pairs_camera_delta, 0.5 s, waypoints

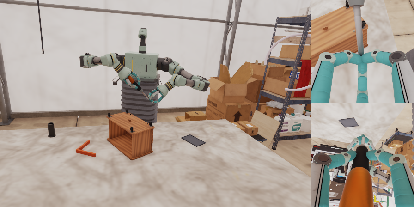R -127 -119 1415, 65 67 36, 5 -50 86, 22, tips 0 -21 144, 16 8 144, -16 10 144. L -42 -25 1469, -81 58 -1, -45 -61 66, 0, tips 0 6 132, 4 -5 132, -6 -3 132. Base. Camera 705, 6 -95 -31

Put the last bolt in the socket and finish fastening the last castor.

R: position x=+2 y=+2 z=+2 rotation rx=+0.3 ry=-0.2 rz=+0.0 grip=-15 thumb thumb_x=+0 thumb_y=+26 thumb_z=-16 index index_x=-33 index_y=-17 index_z=-27 middle middle_x=+32 middle_y=-20 middle_z=-27 | L: position x=+9 y=+8 z=+5 rotation rx=-0.2 ry=-0.1 rz=+0.1 thumb thumb_x=+0 thumb_y=+2 thumb_z=+0 index index_x=+3 index_y=+1 index_z=-1 middle middle_x=-1 middle_y=-1 middle_z=+0 | base forward=+0 left=+0 turn_left=+0.0
